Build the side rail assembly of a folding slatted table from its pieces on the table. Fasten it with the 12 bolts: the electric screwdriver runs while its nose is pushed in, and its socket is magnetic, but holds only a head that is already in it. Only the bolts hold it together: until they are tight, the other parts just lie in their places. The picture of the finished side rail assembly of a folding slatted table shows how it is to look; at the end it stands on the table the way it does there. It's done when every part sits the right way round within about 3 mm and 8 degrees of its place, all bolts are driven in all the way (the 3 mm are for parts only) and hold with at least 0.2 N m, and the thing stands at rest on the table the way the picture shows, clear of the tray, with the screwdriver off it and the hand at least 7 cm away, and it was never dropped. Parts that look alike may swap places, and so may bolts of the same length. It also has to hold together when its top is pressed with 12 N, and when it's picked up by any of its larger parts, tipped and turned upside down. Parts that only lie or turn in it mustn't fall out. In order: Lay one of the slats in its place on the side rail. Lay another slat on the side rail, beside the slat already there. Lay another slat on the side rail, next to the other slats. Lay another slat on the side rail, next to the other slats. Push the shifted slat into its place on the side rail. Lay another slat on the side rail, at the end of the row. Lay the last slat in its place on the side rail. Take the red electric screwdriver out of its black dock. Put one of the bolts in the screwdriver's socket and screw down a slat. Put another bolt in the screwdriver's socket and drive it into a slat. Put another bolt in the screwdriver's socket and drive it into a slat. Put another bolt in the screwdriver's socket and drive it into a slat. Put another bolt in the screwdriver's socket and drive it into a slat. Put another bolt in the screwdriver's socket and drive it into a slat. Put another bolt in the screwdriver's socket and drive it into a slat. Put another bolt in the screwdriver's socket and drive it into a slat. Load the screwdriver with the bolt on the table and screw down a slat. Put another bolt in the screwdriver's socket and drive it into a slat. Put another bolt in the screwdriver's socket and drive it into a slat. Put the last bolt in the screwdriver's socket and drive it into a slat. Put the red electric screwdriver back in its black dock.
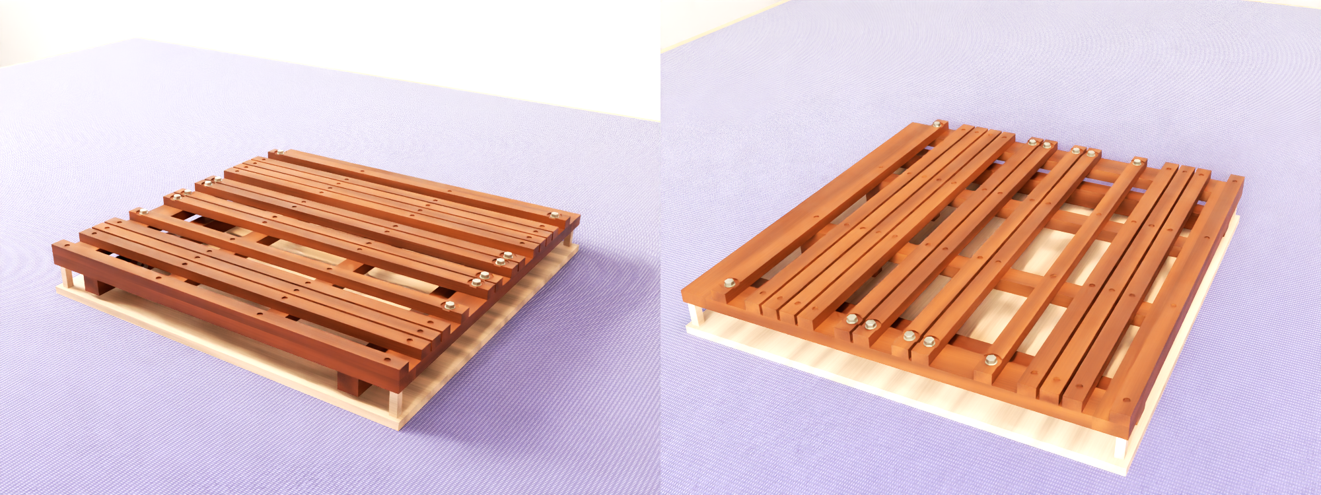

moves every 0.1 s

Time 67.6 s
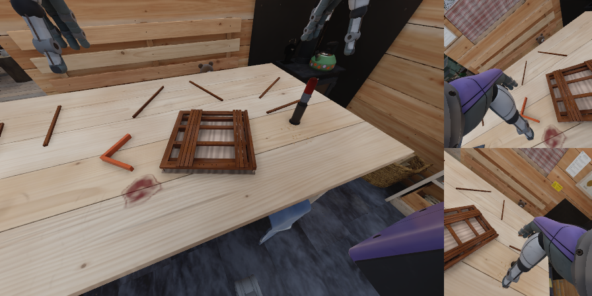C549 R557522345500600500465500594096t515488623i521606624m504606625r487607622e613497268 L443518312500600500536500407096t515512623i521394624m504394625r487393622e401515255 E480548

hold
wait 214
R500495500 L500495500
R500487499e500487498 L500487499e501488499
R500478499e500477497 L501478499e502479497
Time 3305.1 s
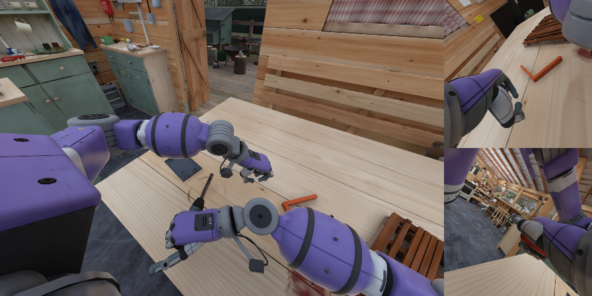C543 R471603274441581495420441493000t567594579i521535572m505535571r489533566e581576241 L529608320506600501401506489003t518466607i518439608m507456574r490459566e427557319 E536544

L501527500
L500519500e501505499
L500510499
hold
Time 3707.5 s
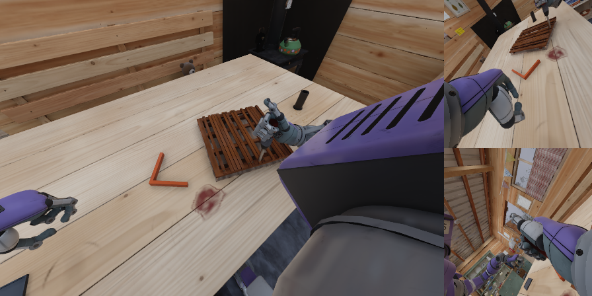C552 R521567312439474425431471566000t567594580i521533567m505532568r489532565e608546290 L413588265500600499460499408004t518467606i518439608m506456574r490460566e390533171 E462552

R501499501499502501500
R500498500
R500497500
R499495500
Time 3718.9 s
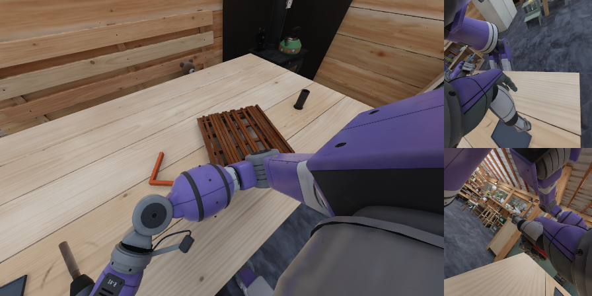C552 R452597219478576439479435427000t566594580i521533566m505532567r489532565e524590302 L369587190486599501402486515052t515499625i515407626m506456574r490460566e403527148 E462552

R487507485507493500500
R494503492504496500500
hold
R500500500
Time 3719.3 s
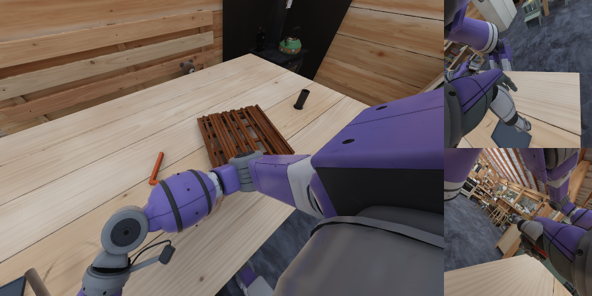C552 R447600214484581443487442420000t566595580i521533566m505532567r489532565e516589300 L369587190486599501402486515052t515499625i515407626m506456574r490460566e403527148 E462552

R500500501501501501500
hold
hold
hold
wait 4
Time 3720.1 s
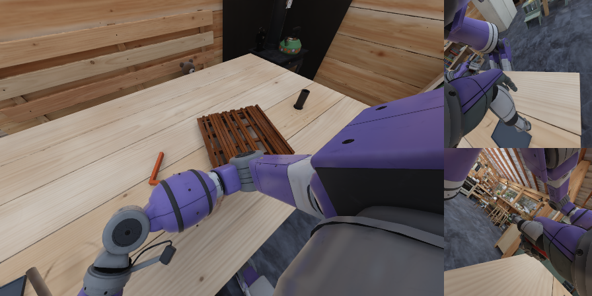C552 R447600214483581444487442420000t566595580i521533566m505532567r489532565e516589300 L369587190486599502402486515052t515499625i515407626m506456574r490460566e403527148 E462552

B497499492
B491499477
B484498459
B478497445
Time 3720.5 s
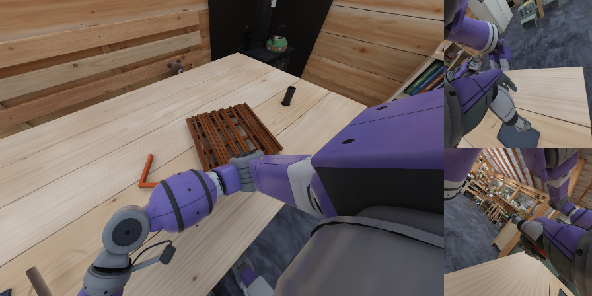C552 R452594214482581444485442420000t566595580i521533566m505532567r489532565e520582300 L372580192486599502402486517052t515499625i515407626m506456574r490460566e406520148 E462552

B475497436
B474497432
B475497435
B478497443
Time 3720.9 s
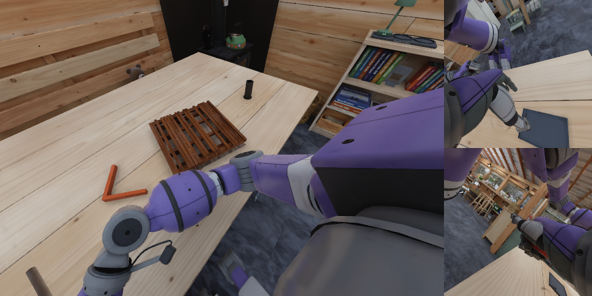C551 R455597216482581444485442420000t566595580i521533566m505532567r489532565e523586301 L375584194486599502403486517052t515499625i515407626m506456574r490460566e409524149 E462552

B483498455
B490499473
B496499490
hold
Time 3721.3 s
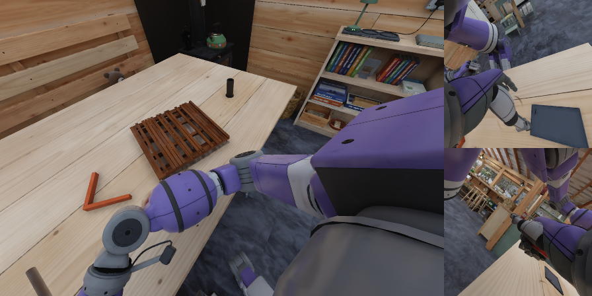C552 R449603215483581444486442420000t566595580i521533566m505532567r489532565e519591300 L370589192486599502402486516052t515499625i515407626m506456574r490460566e404530149 E462552

hold
hold
hold
hold
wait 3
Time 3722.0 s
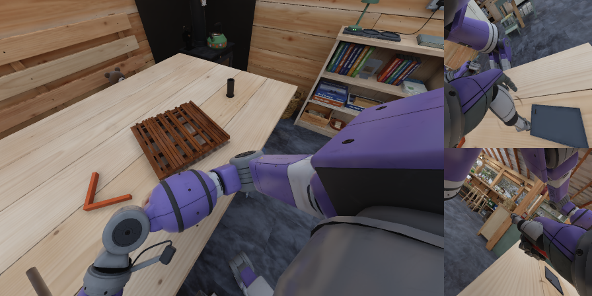C552 R449600214483581444487442420000t566595580i521533566m505532567r489532565e518589300 L370587190486599502402486515052t515499625i515407626m506456574r490460566e404527148 E462552

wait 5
L500501500
L500508500
L499516500
L499525500
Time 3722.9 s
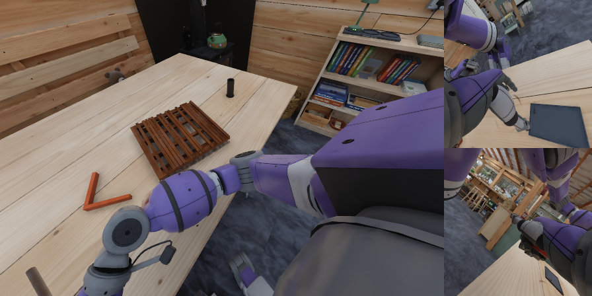C552 R449603215483581444486442420000t566595580i521533566m505532567r489532565e518591300 L369594192486599502402486516052t515499625i515407626m506456574r490460566e403530149 E462552

L499530500
L499533501
L499534501500501500500
L500529501
